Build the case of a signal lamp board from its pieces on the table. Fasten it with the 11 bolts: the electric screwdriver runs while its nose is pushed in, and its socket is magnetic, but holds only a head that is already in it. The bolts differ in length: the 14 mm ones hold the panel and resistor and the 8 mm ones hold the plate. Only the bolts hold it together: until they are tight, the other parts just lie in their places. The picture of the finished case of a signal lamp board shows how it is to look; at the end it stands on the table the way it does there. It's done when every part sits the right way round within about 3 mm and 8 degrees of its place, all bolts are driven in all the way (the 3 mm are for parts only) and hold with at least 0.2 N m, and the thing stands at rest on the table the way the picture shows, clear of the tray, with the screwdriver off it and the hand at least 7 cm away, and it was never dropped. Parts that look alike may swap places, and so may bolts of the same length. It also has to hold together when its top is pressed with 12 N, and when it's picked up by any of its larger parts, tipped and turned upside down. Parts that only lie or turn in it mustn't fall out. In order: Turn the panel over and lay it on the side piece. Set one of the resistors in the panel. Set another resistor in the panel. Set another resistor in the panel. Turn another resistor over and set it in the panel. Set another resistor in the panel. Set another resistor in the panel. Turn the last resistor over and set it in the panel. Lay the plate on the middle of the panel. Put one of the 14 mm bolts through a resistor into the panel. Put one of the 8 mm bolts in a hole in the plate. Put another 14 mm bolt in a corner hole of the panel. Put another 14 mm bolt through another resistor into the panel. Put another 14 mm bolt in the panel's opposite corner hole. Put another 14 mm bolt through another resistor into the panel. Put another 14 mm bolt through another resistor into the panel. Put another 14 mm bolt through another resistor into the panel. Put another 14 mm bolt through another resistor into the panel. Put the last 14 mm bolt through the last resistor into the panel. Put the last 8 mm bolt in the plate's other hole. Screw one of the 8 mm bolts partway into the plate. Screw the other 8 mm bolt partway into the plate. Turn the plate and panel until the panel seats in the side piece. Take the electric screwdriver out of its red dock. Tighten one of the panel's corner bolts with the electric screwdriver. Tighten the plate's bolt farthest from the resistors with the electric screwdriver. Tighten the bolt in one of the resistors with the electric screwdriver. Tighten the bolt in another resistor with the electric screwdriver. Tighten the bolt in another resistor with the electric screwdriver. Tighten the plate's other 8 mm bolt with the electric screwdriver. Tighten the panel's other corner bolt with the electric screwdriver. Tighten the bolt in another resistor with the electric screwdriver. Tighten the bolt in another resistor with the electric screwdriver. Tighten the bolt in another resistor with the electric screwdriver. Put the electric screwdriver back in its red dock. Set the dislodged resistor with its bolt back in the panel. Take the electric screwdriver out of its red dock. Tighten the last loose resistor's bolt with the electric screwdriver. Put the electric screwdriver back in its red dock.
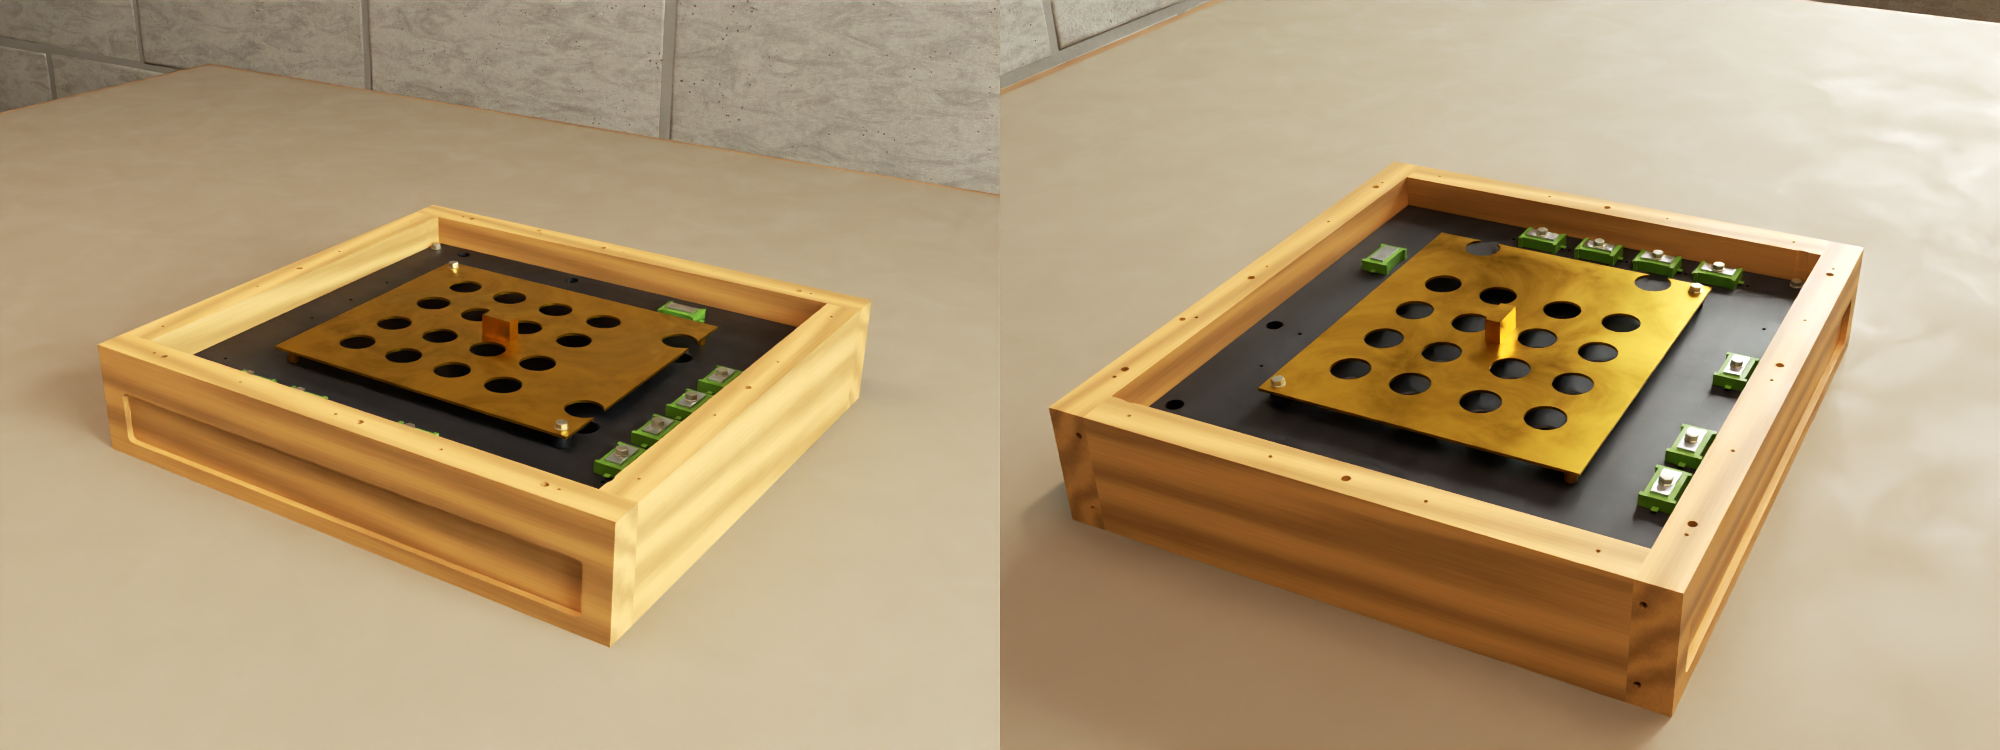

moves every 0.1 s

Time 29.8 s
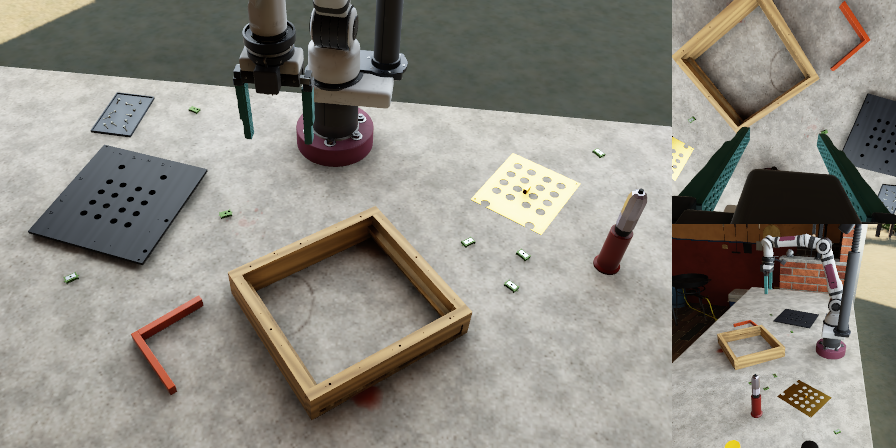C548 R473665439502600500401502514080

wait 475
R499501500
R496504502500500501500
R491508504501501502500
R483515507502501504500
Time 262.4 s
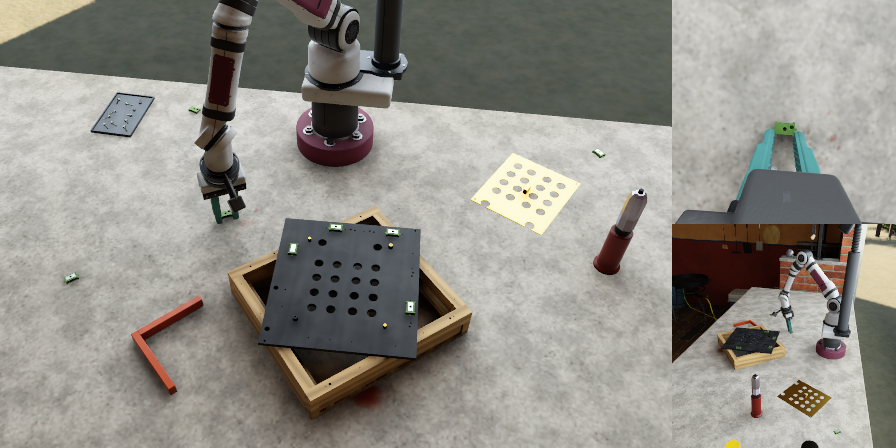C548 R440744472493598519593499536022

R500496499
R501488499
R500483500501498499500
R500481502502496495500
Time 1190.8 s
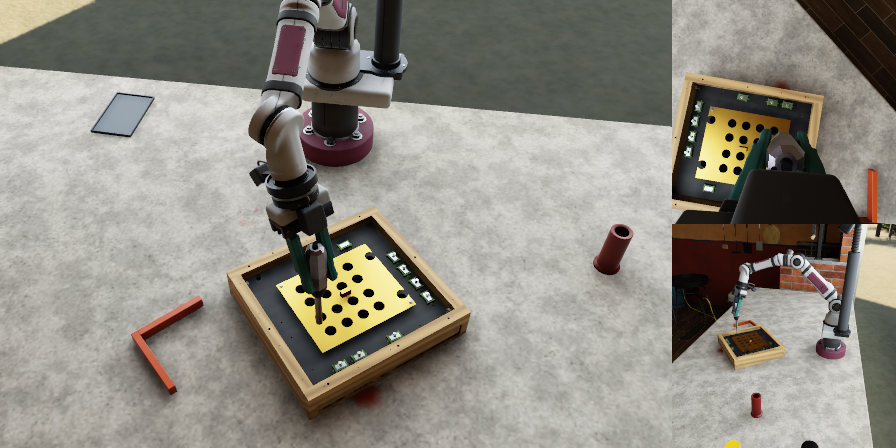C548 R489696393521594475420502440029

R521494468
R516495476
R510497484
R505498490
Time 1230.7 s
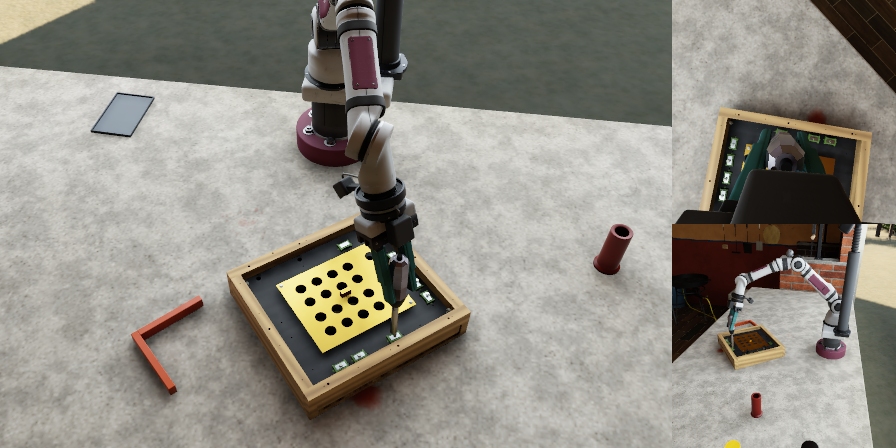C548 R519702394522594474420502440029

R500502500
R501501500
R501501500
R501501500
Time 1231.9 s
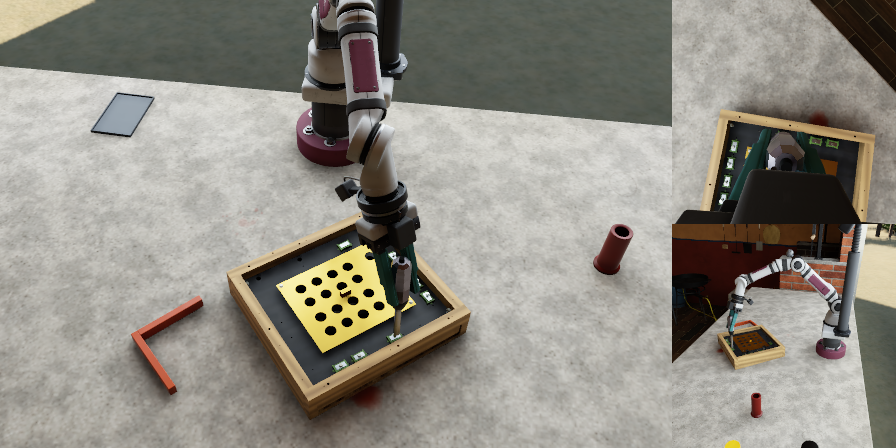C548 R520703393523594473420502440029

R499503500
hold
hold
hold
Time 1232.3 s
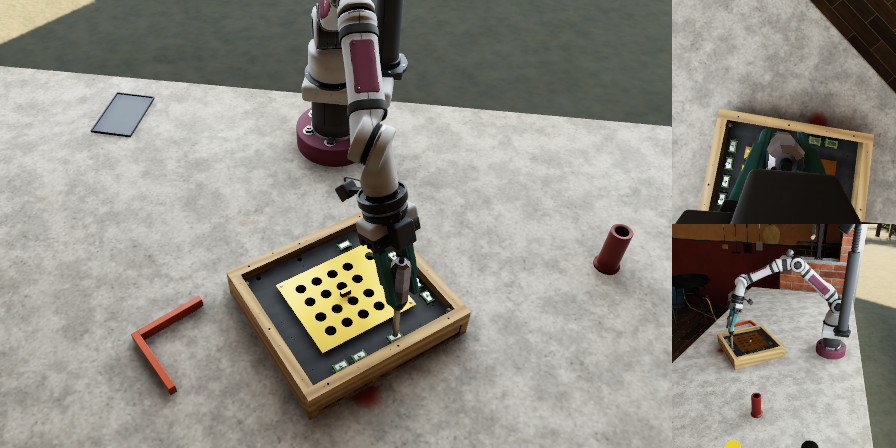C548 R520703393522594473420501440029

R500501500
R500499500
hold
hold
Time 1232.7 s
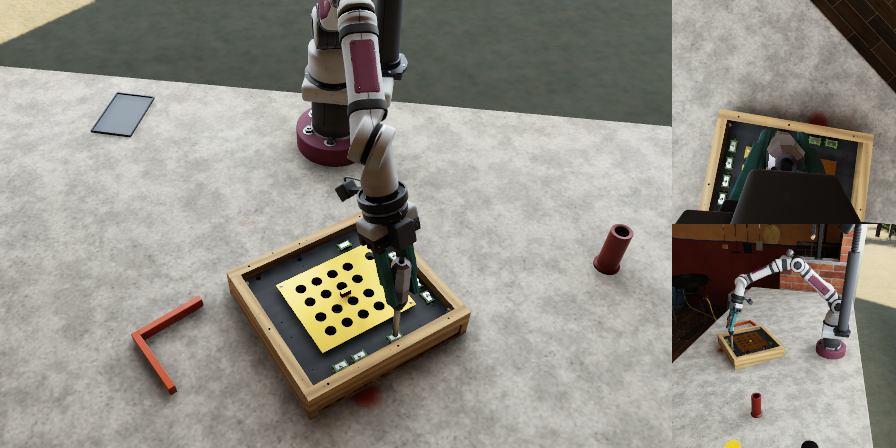C548 R520703393522594473420502440029

hold
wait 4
R500501500
R500503500
R500504501
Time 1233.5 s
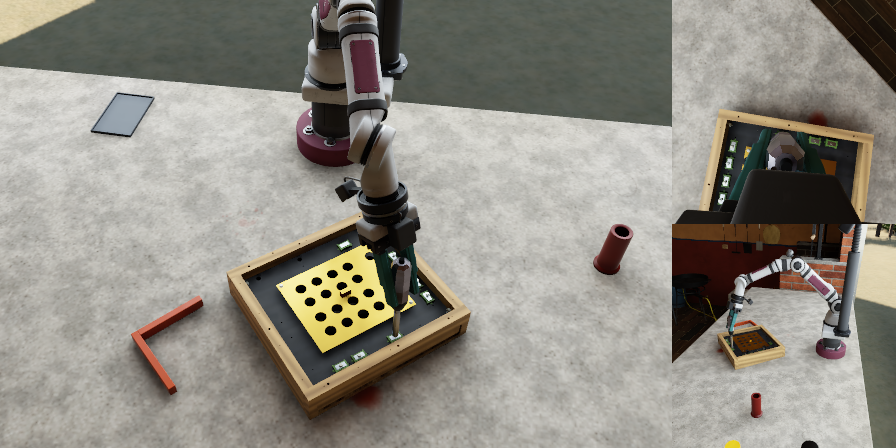C548 R520703393522594473420502440029

R500504500
R500504500
hold
hold
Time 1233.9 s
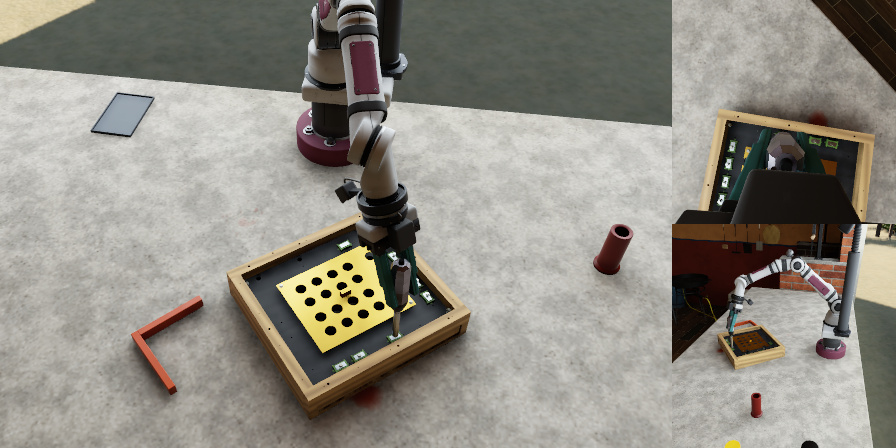C548 R520704393522594473420502440029

hold
hold
hold
hold
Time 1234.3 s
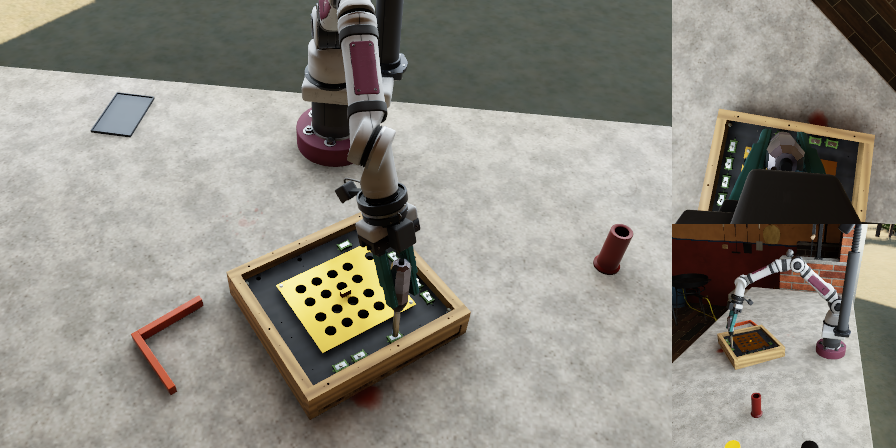C548 R520704393522594473420502440029

hold
R500504500
hold
hold
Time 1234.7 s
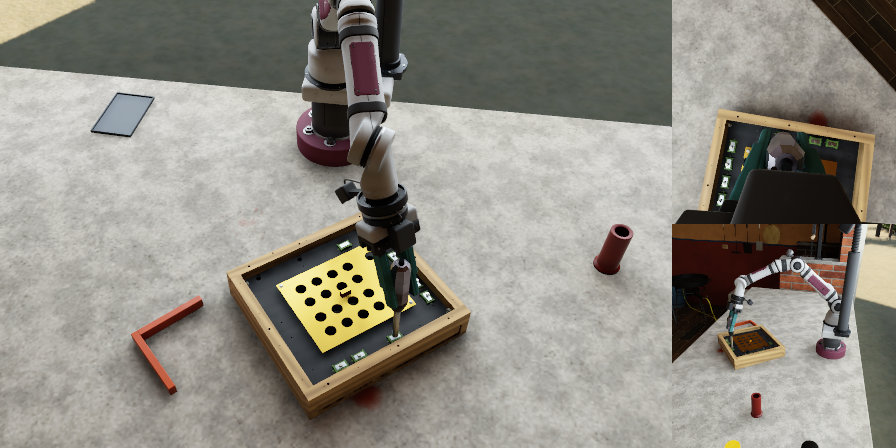C548 R520704393522594473420502440029

hold
hold
hold
R500504500
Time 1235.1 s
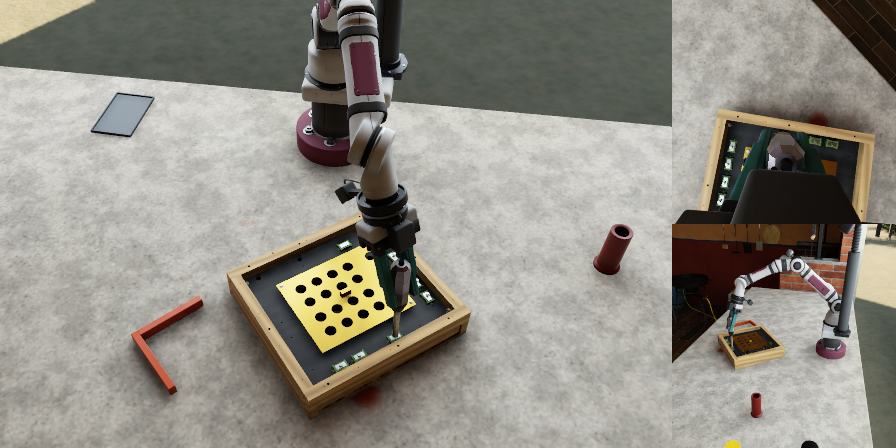C548 R520704393522594473420502440029

hold
hold
hold
hold
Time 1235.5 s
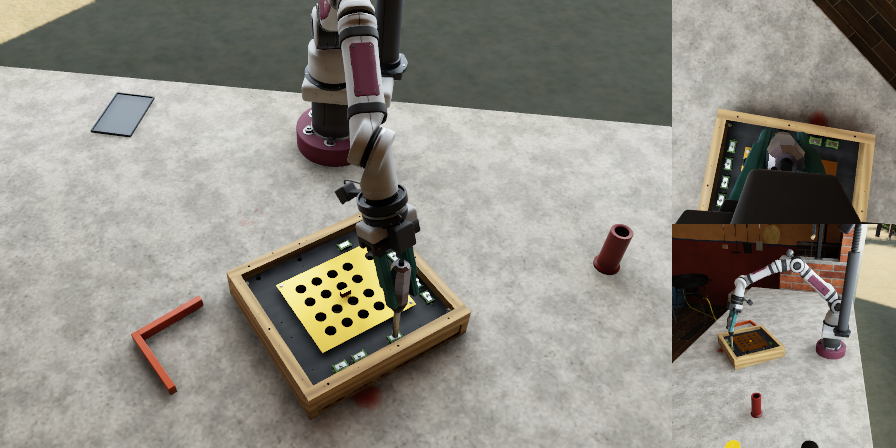C548 R520704393522594474420502440029

hold
R500504500
hold
hold
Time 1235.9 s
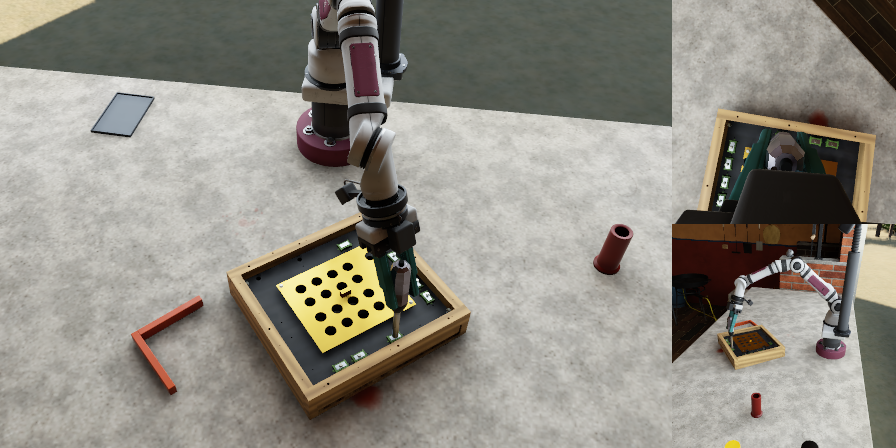C548 R520704393522594474420502440029

hold
hold
R500503501
hold
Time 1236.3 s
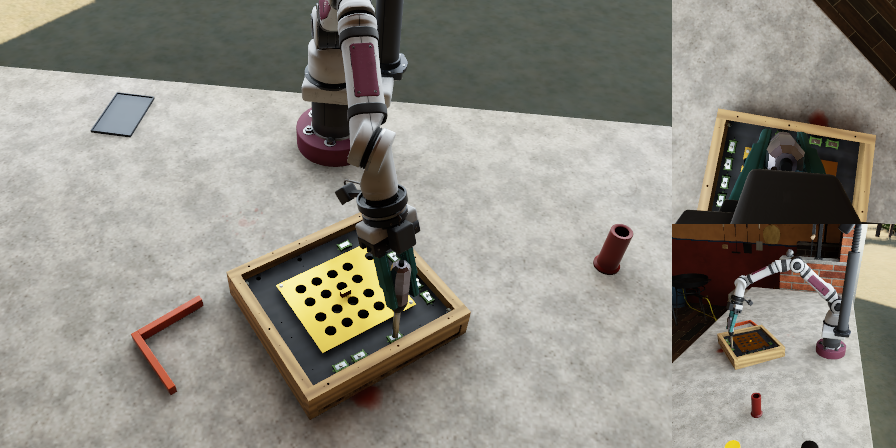C548 R520704393522594474420502440029

hold
hold
R500504500
hold
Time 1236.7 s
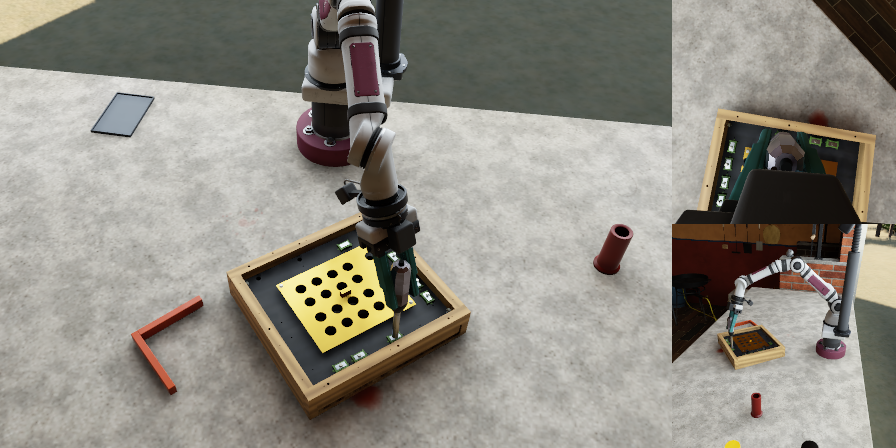C548 R520705393522594473420502440029

hold
hold
hold
R500504501
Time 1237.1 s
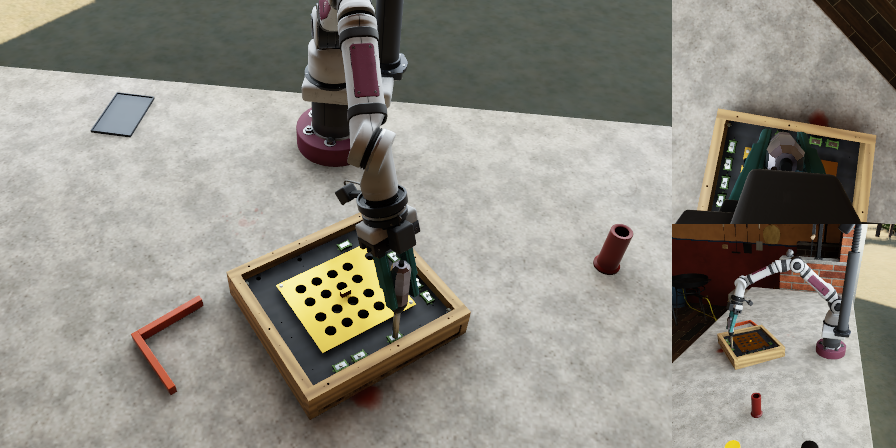C548 R520705393522594473420502440029

hold
hold
hold
hold
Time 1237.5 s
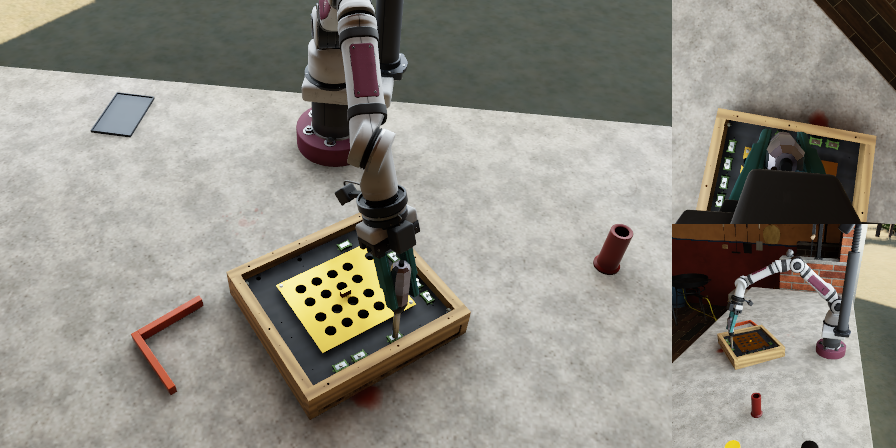C548 R520705393522594473420501440029

hold
hold
R500501500
R500499500
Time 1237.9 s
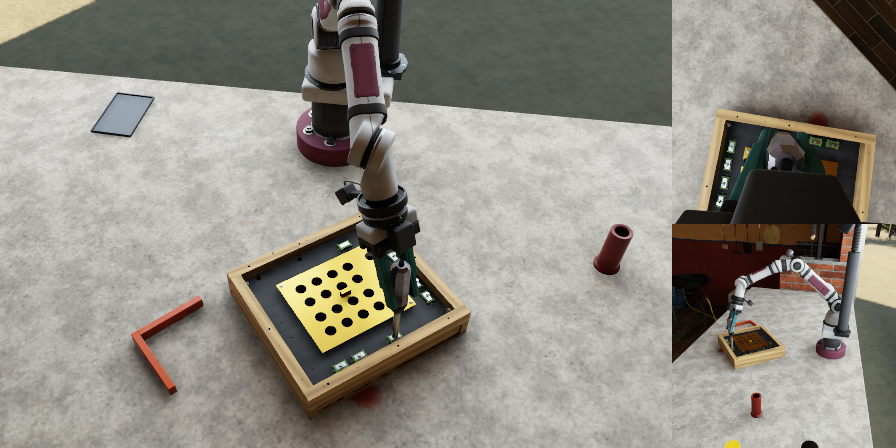C548 R520705393522594473420502440029

R500499501
hold
hold
hold
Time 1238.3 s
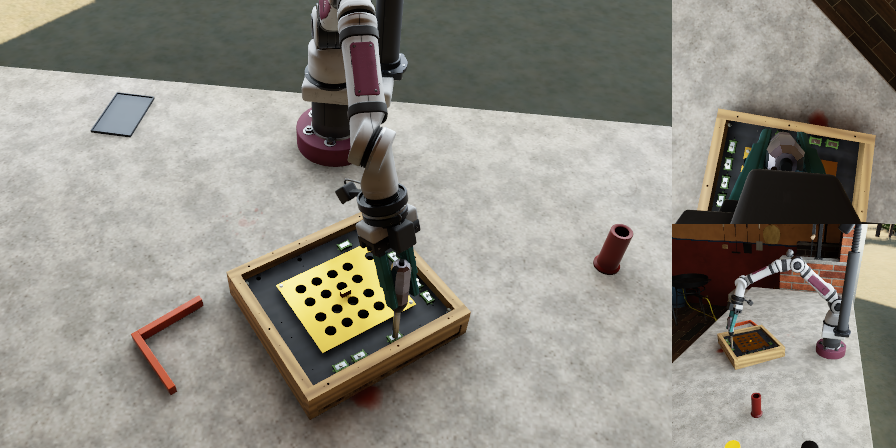C548 R520704393522594473420501440029

hold
hold
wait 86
R500499500
R500498500
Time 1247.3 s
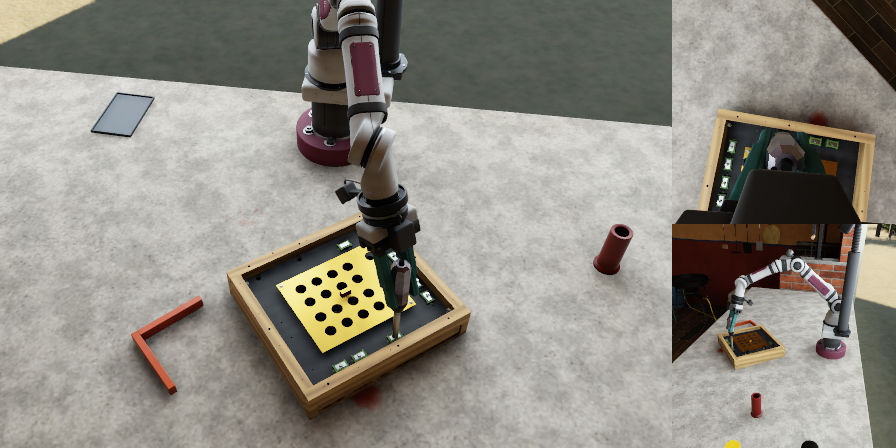C548 R520704393522594473420501440029

R500496500
R500494500
R500492500
R500491500
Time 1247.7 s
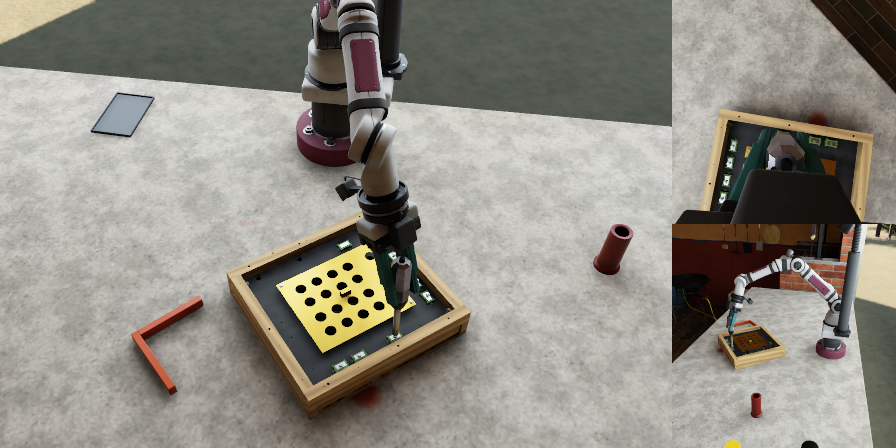C548 R520702393522594474420502440029

R504492507
R508495516
R511498523
R512500526
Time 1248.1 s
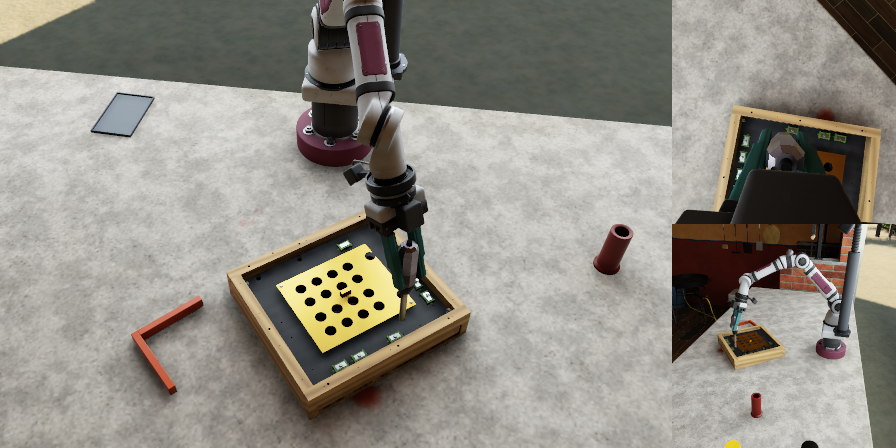C548 R523700400521594473419501441029

R513501526
R512501525
R508502517
R503503507
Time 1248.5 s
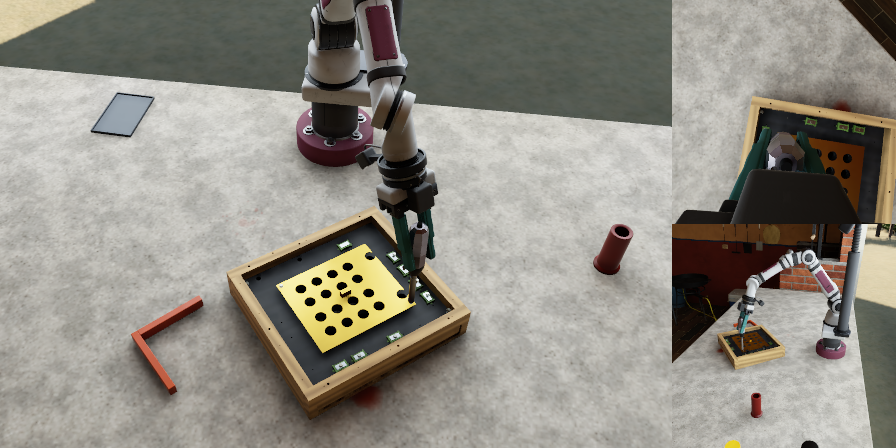C548 R527701409521594473419501441029

R500502502
R499502501
R500502500
R500503500
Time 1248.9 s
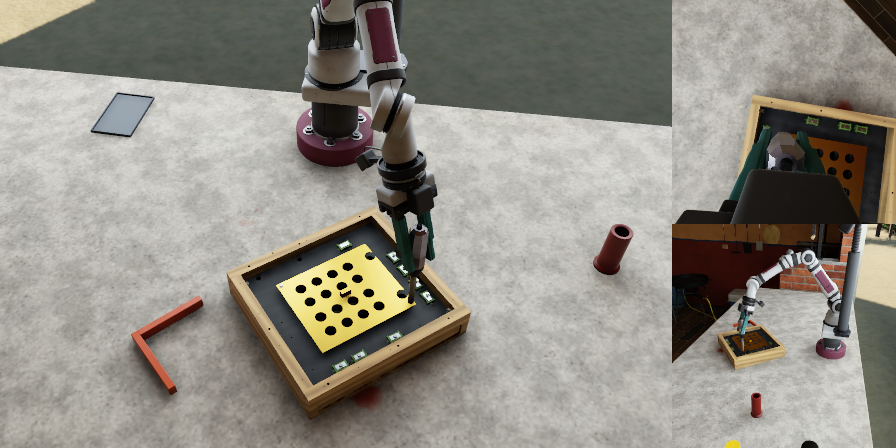C548 R527703409521594474420502441029

R500502501
R500504501
hold
R500504500
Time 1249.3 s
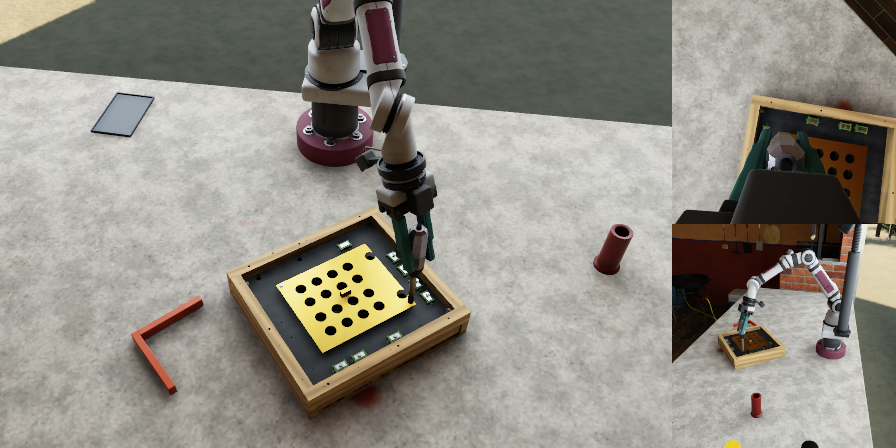C548 R527703409521594473420501441029

hold
R500503500
hold
hold
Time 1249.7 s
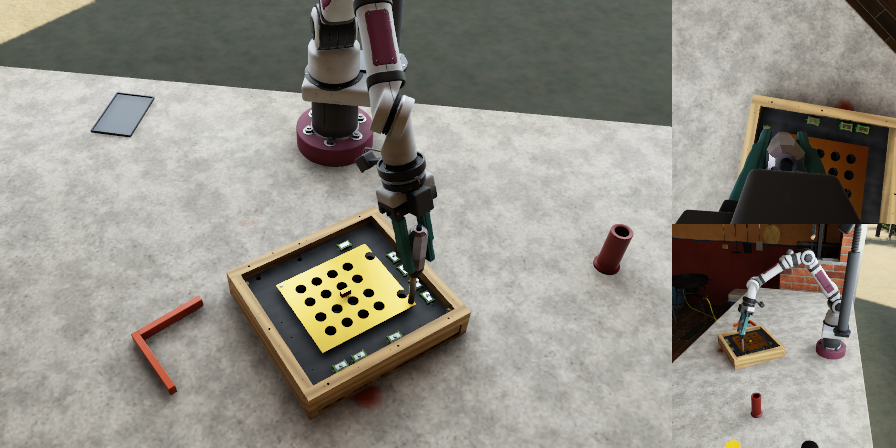C548 R527703409522594474420502441029

R500501500
R500499500
R500499500
hold
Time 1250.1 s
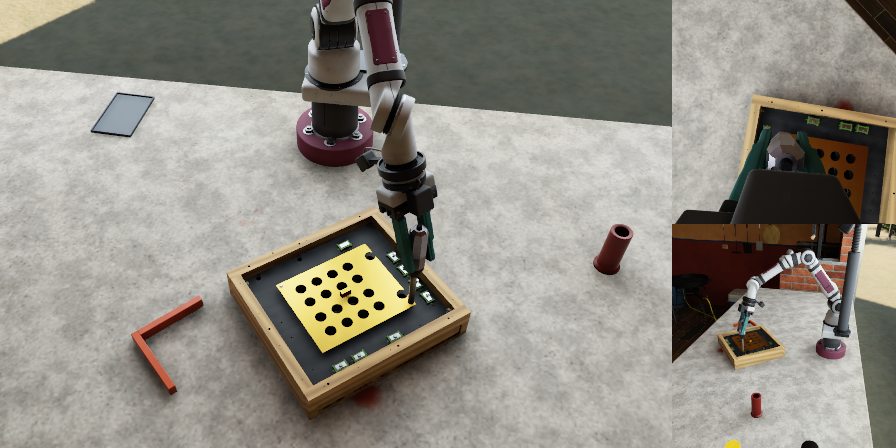C548 R527703409522594474420502441029

hold
hold
hold
hold
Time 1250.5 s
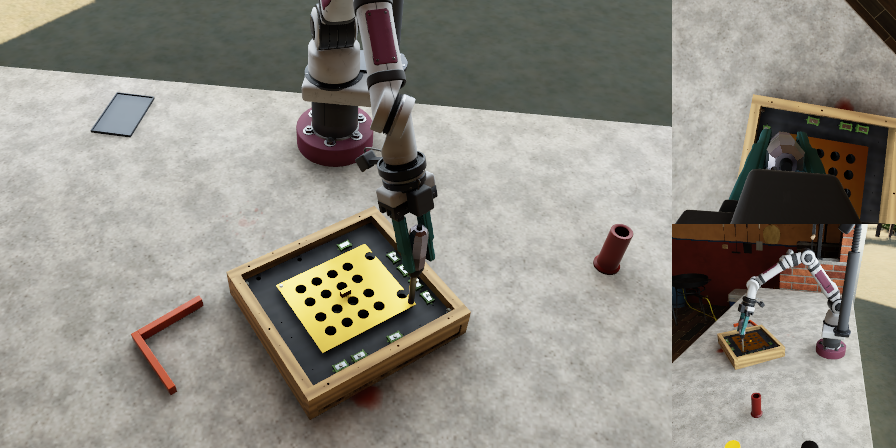C548 R527703409522594474420502441029

R499500500
R499502500
R499503500
R500505500
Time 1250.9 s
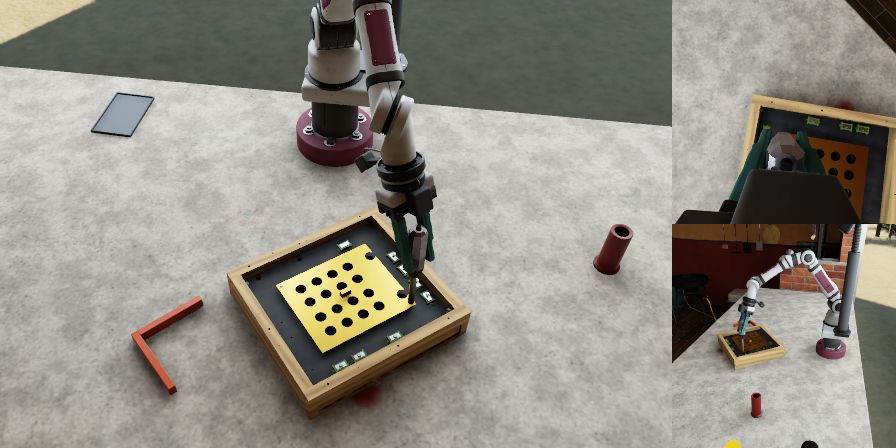C548 R527703409522594474420502441029

hold
R500504500
hold
R499504500
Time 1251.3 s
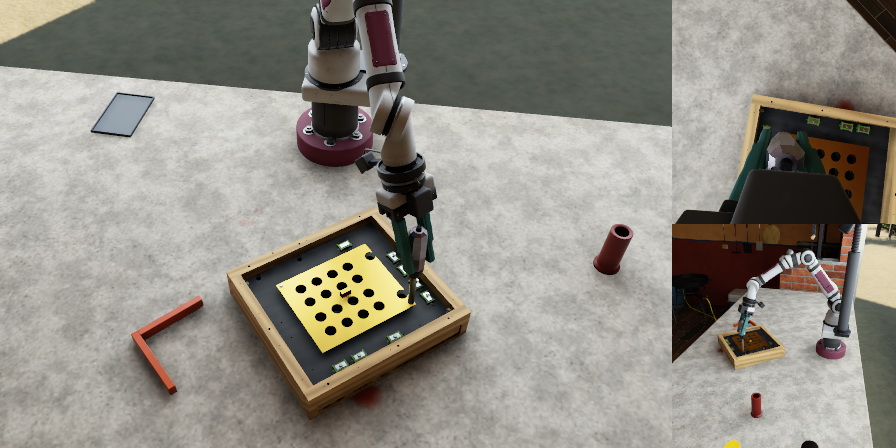C548 R527704409522594474420502441029

hold
hold
hold
R500504500
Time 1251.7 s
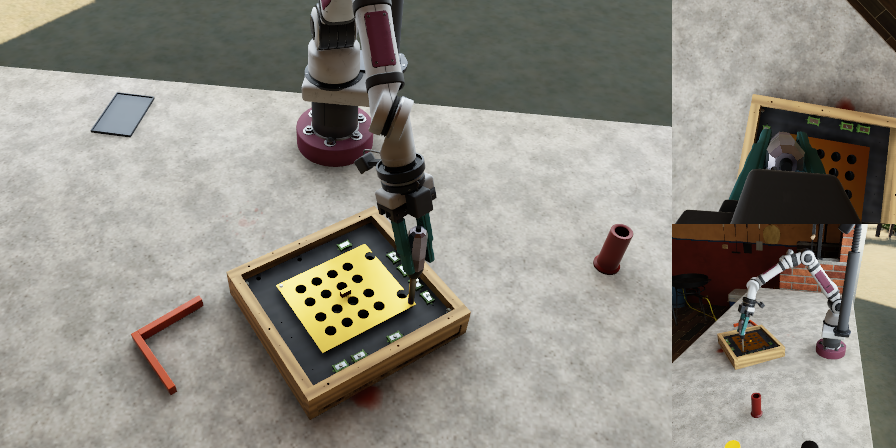C548 R527704409522594474420502441029

hold
hold
hold
hold
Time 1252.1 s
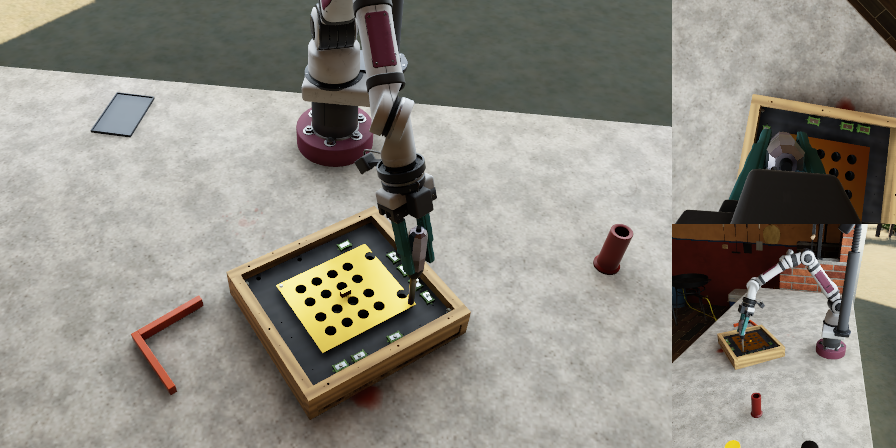C548 R527704409522594474420502441029

hold
hold
hold
hold
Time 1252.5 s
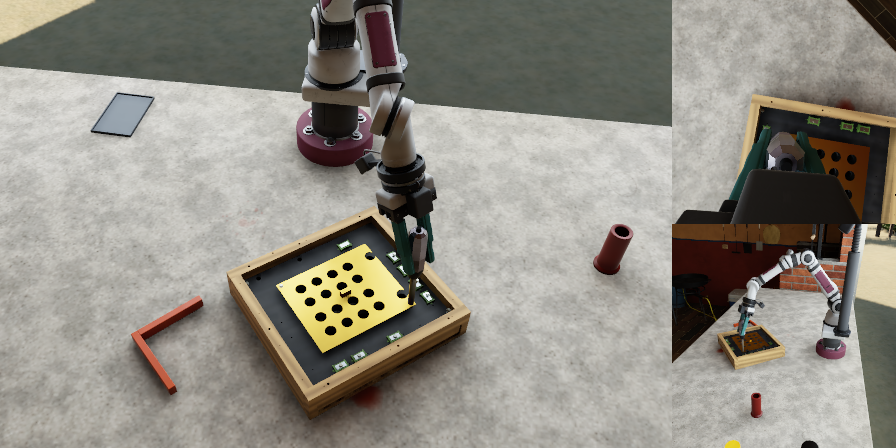C548 R527704409522594474420502441029

hold
R499503500
hold
hold
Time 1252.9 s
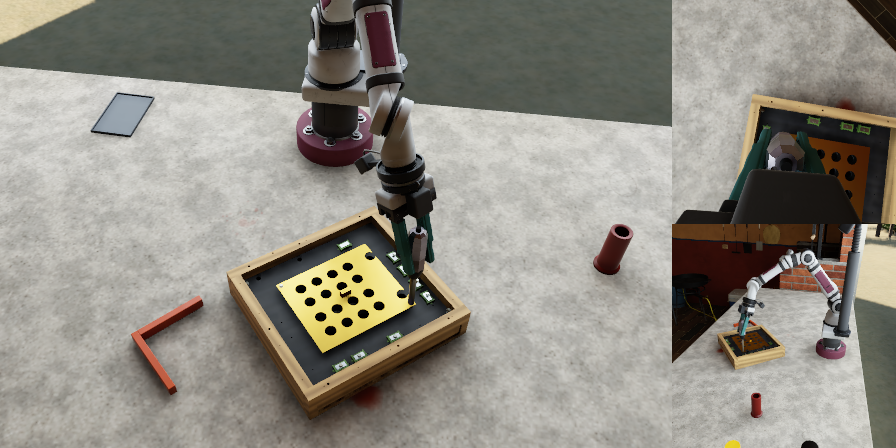C548 R527704409522594474420502440029

R499502500
R500500500
R500499500
hold
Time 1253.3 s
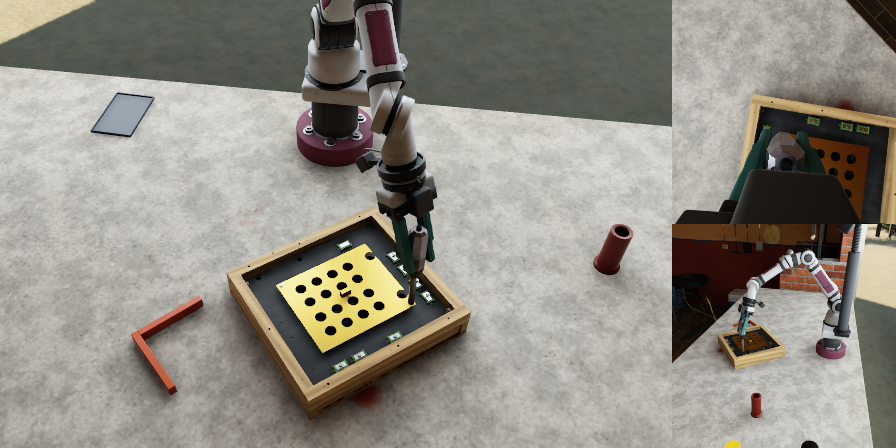C548 R527704409522594474420502441029

hold
hold
hold
hold
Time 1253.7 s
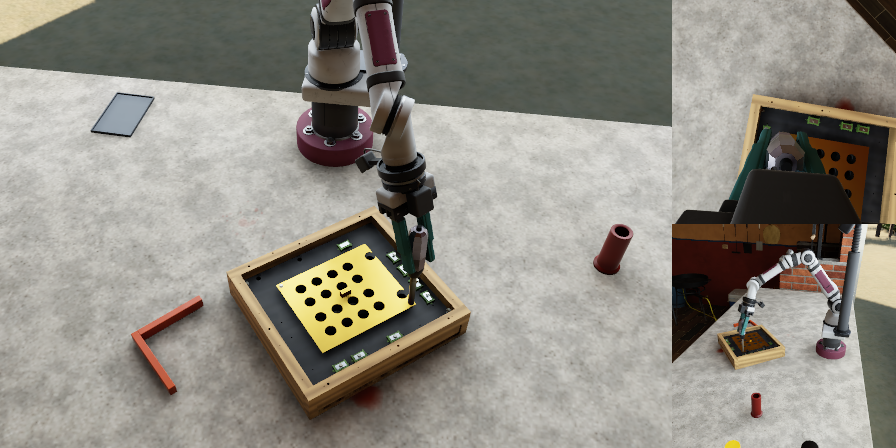C548 R527704409522594474420502441029

hold
hold
hold
hold
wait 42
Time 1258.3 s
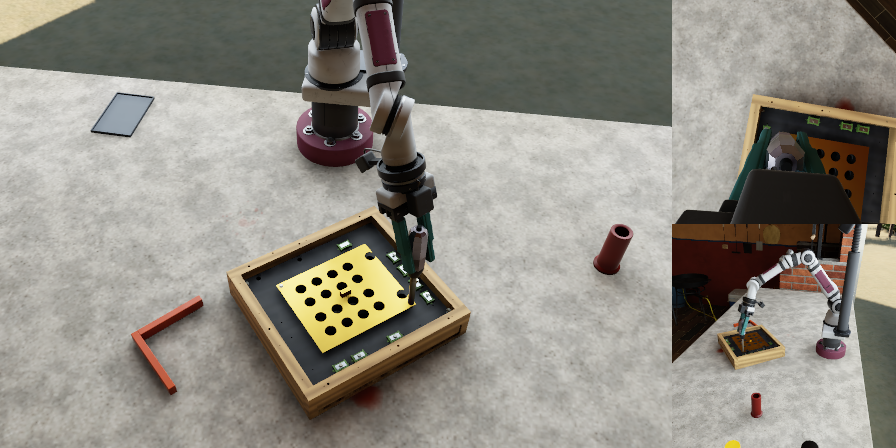C548 R527704409522594474420502441029

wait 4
R499500500
R500498500
R500497500
R500495500
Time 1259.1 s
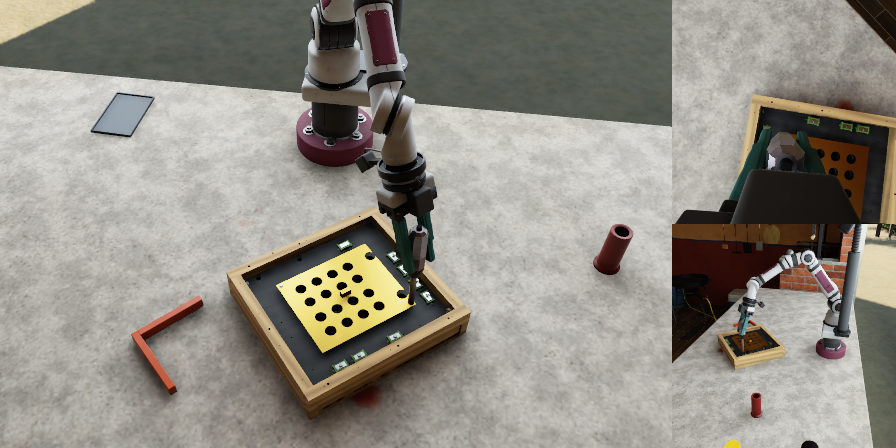C548 R527704409522594474420502441029

R499492500
R501490500
R508491498
R517494496
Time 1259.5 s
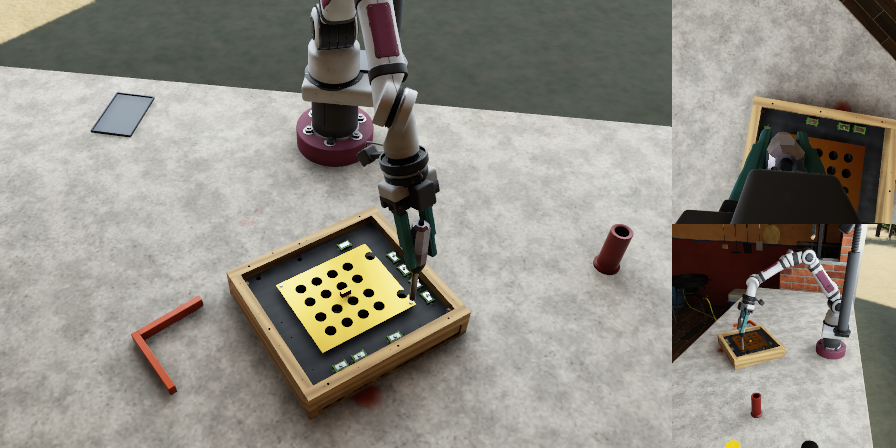C548 R528700409521594474420502441029

R525497494
R529499493
R526501494
R521502495
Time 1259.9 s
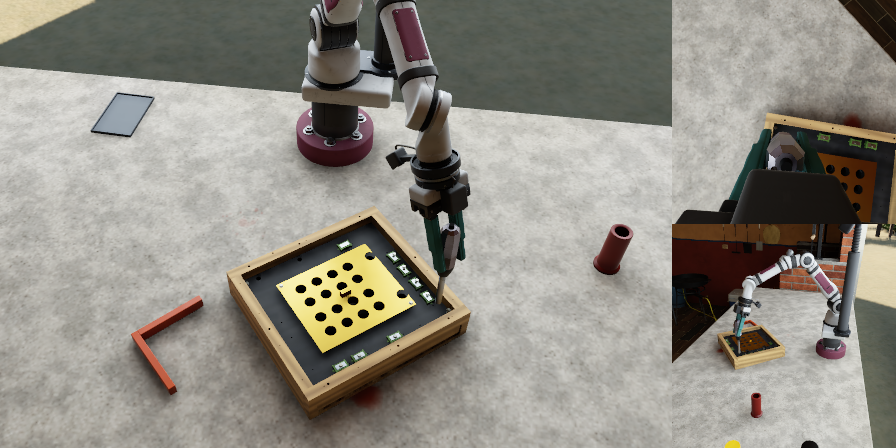C548 R539700407521594474420501441029

R512505497
R504507499
R501506501
R501504502
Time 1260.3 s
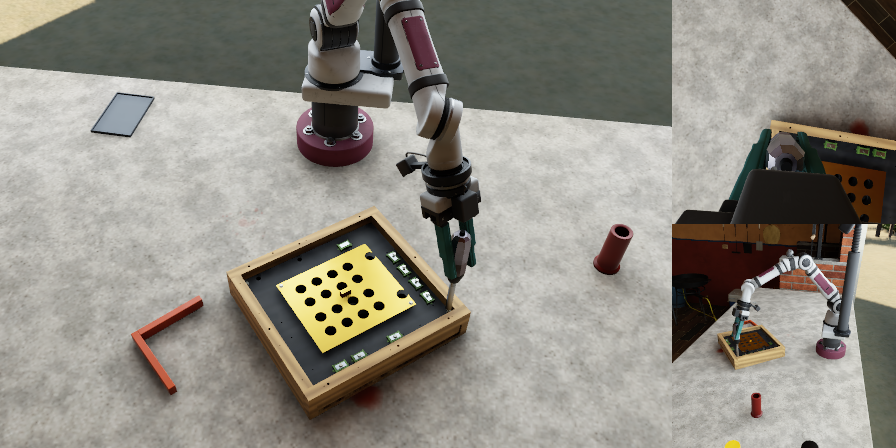C548 R543703406521594474420502441029

R501503501
R501503501
R501502501
R500502500
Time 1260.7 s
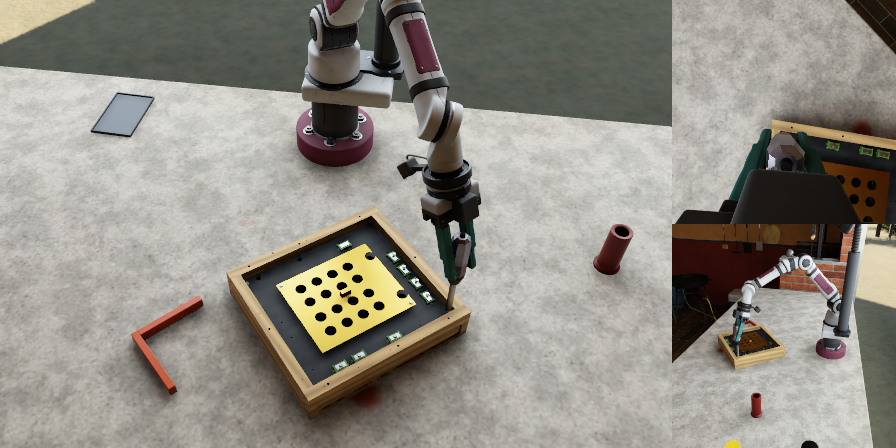C548 R543704406521594474420501441029

R500503500
R500503501
R500502501
hold
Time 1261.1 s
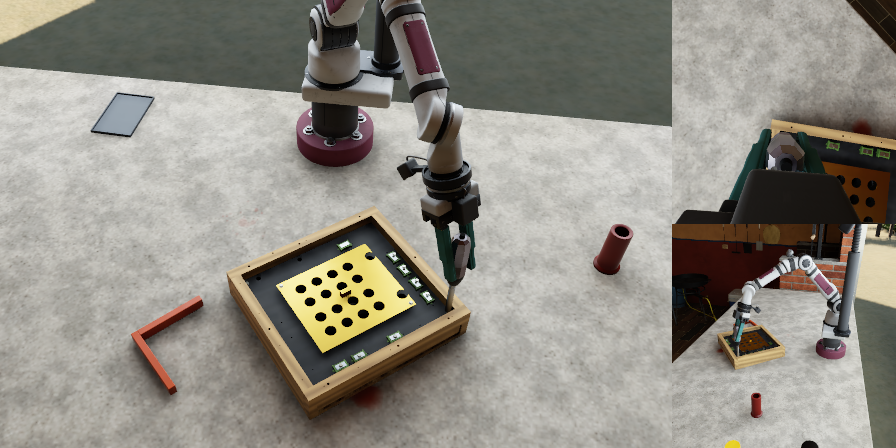C548 R543705406521594473420501441029

R500503500
hold
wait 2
R500500500
R500498500
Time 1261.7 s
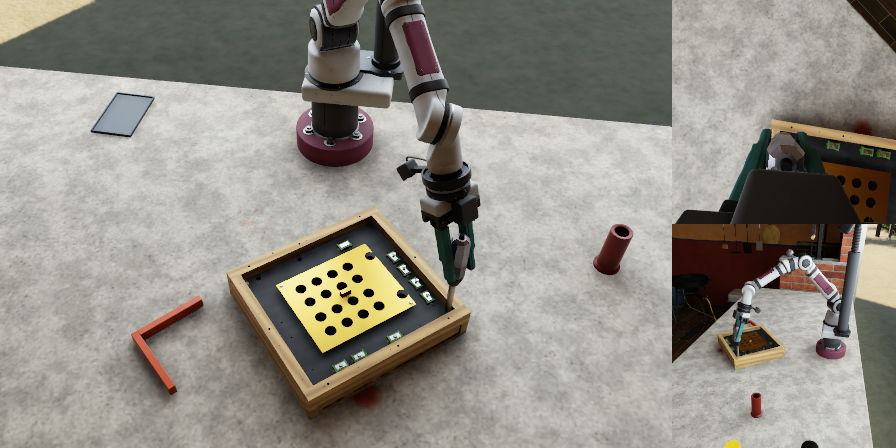C548 R543705406521594474420501441029

hold
hold
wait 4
R500500500
R500502500
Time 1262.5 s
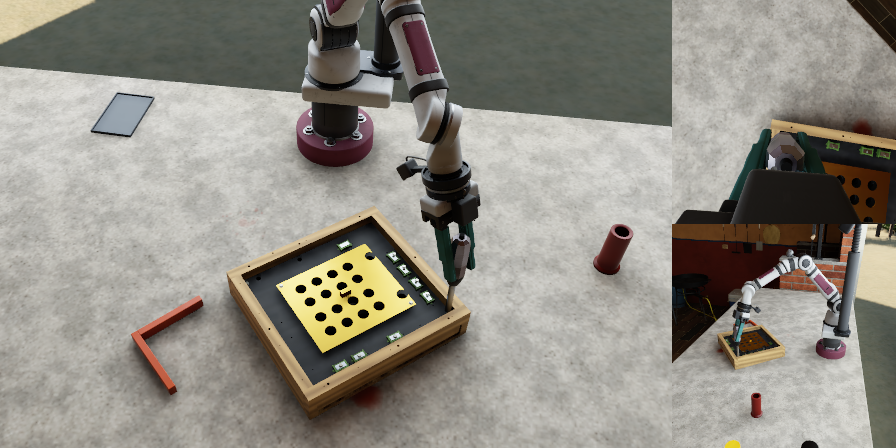C548 R543705406521594474420501441029

R500503501
R500505501
hold
R500504500
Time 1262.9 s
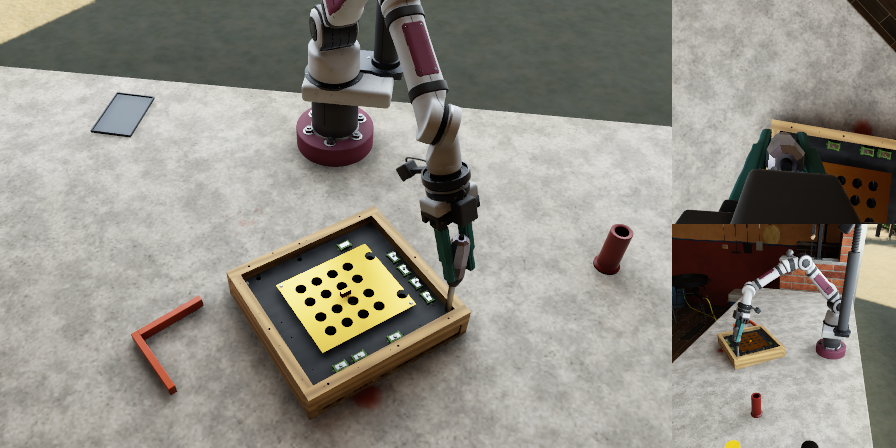C548 R543705406521594473420501441029

hold
hold
R500504500
hold
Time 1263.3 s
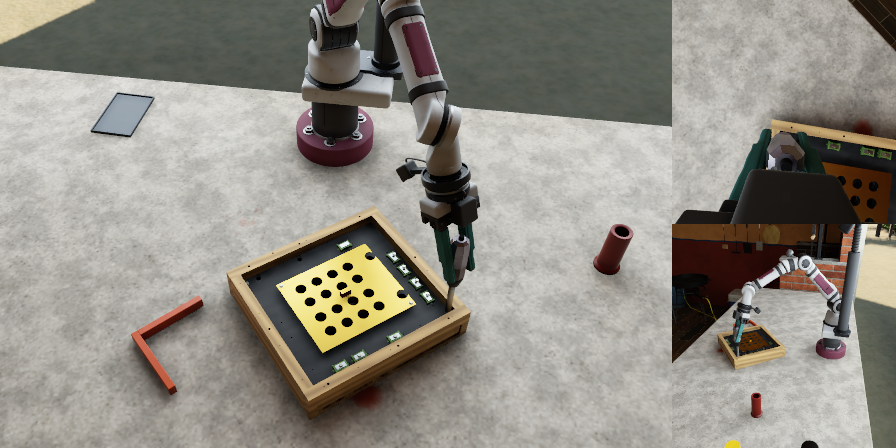C548 R543705406521594474420502441029

R500504500
hold
hold
R500504500
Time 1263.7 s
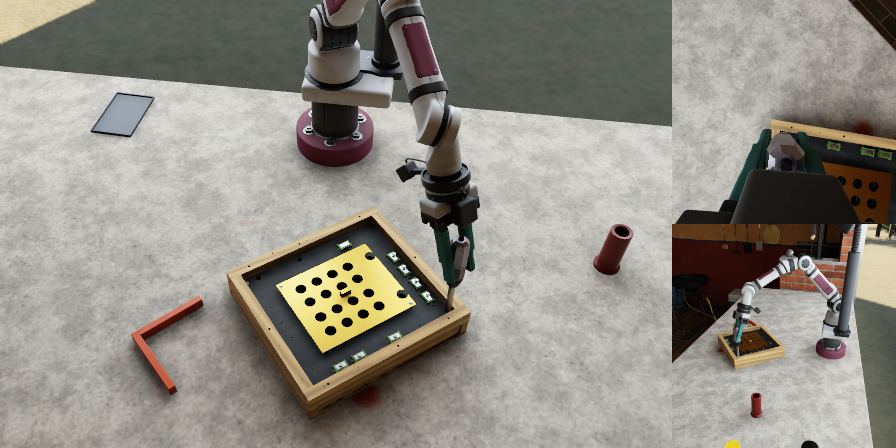C548 R543706406521594474420502441029

hold
hold
hold
R500504501
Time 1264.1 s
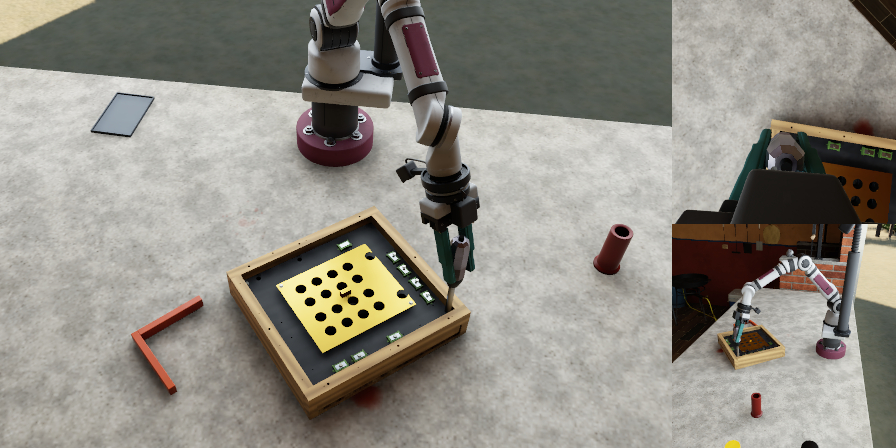C548 R543706406521594474420502441029

hold
R500504500
hold
hold
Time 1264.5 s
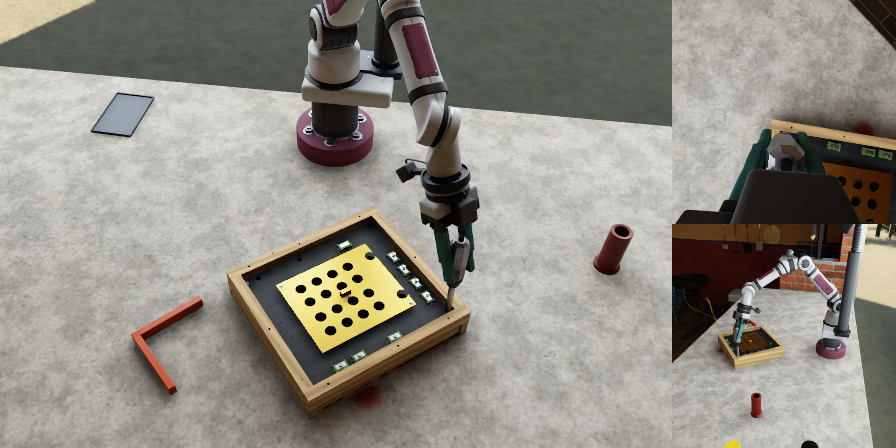C548 R543706406521594474420502441029

hold
hold
hold
R500504500
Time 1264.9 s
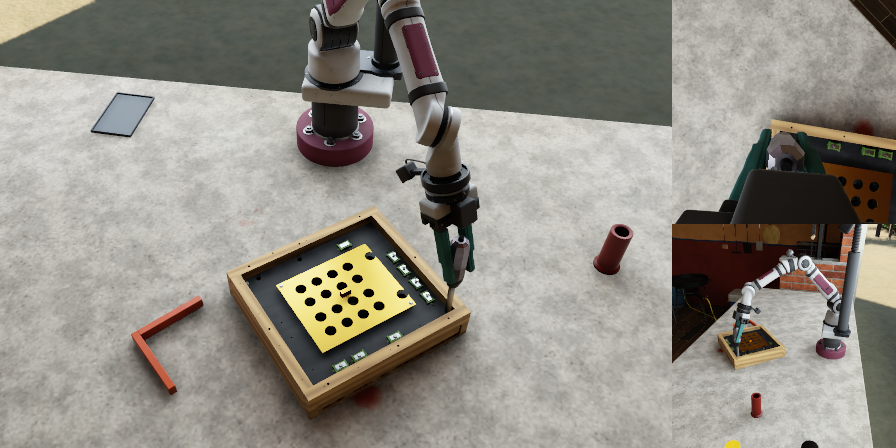C548 R543706406521594474420502441029

hold
hold
R500504500
hold
